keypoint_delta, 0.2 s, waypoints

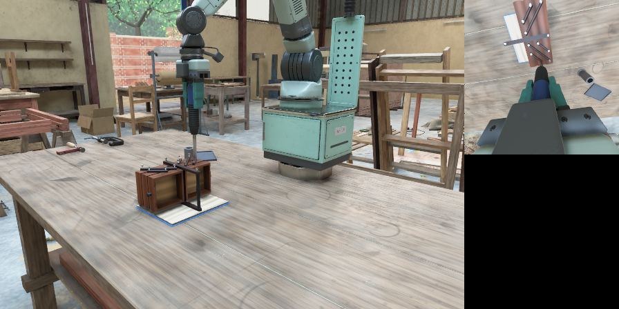R -112 110 986, 0 100 -1, -72 0 70, 31. Camera 389, 0 26 97, 100 1 0

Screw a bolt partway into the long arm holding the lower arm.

R500496500478499522522499479
